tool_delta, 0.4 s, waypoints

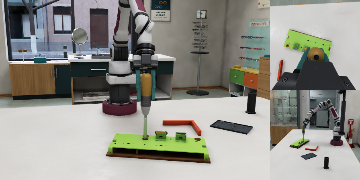R 38 207 890, 2 93 -38, -100 0 -5, 35. Camera 385, 0 20 98, 100 -1 0

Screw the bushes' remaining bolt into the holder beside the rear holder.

R498500504500499500466
